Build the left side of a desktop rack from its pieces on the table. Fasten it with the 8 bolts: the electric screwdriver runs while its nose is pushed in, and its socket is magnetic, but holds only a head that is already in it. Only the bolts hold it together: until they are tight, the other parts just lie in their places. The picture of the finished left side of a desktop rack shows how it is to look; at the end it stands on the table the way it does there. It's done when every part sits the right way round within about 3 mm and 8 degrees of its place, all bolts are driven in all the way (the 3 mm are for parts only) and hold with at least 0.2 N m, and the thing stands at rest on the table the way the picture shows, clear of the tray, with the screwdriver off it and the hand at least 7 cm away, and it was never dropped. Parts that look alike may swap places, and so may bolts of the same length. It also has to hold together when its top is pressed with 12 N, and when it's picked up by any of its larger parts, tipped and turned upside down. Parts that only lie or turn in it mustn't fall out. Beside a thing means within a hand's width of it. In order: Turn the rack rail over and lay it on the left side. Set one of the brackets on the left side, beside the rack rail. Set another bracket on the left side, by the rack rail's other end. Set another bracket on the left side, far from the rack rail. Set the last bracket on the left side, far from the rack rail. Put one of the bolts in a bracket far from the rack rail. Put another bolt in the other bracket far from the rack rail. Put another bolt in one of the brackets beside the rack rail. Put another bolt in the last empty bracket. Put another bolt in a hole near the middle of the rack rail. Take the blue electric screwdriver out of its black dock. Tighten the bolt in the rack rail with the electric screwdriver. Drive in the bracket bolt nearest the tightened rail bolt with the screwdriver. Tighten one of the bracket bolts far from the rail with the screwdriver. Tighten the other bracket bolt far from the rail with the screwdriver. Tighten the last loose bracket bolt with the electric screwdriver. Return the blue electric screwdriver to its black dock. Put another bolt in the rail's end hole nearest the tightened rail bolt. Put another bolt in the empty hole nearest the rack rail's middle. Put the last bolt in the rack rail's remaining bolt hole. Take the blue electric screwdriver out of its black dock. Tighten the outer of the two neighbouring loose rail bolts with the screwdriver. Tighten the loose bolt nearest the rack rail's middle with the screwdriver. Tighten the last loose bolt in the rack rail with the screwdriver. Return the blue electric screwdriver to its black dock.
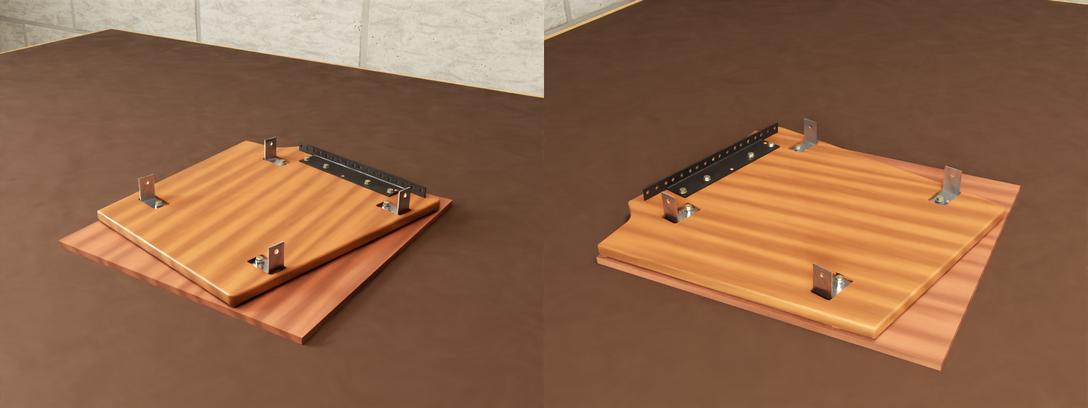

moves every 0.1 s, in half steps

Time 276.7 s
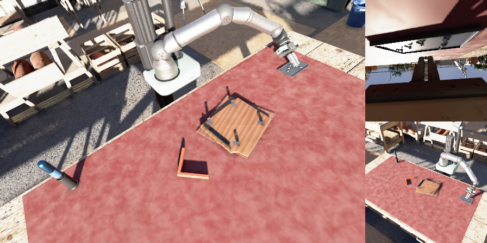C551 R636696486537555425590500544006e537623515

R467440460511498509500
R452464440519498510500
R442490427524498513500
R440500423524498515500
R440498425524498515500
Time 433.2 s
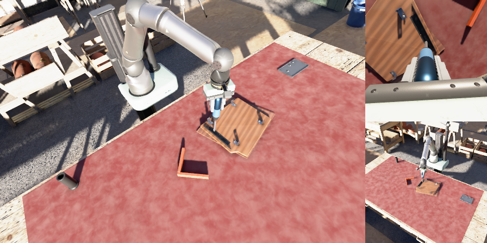C551 R513662387490599493404488475032e449575443

R498500498
R498500498
hold
R498500500
hold
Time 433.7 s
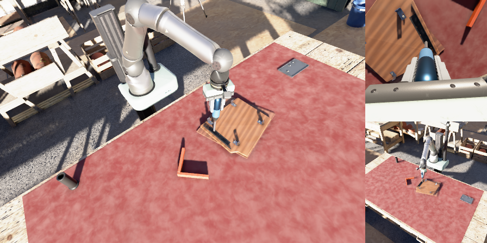C551 R513663387490599493404488475032e449575443

R494500499502500498500
R487500496503500494500
R483500494505500489500
R483502494504500487500
R483502494505500489500
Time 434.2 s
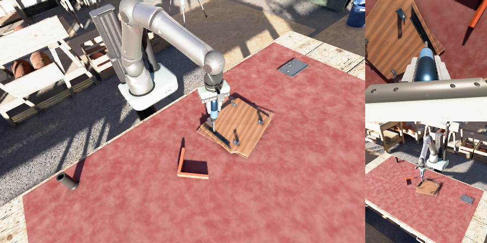C551 R510662386498600496403497475032e444573443

R485502494507500489500
R485504494506500487500
R485502492504500485500
R485502492504500487500
R485504492504500487500
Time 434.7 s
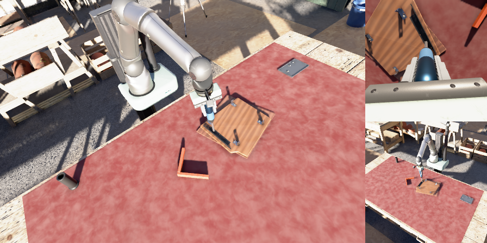C551 R505663384510599502404510475032e438571442

R483504492504500487500
R487502496503500492500
R494500497501500496500
R496500499500500498500
R496500499
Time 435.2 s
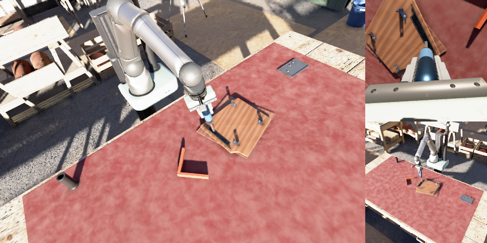C551 R503663383518598504405519475032e434570441

hold
R506498501499500504500
R515496504495500511500
R521494507494500515500
R521496509494500515500
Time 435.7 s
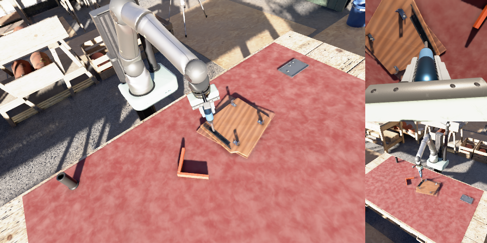C551 R505663384511599502404511475032e437571442

R523496509492500515500
R523498509492500517500
R519500506496500513500
R508500503499500504500
R502502502
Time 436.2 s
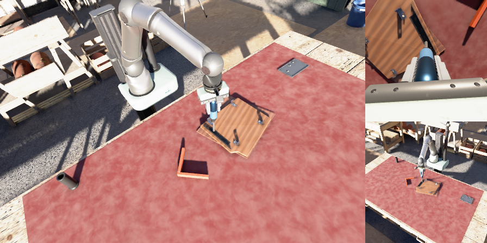C551 R510663386498600497403498475032e444573442

hold
R502504500
hold
hold
hold
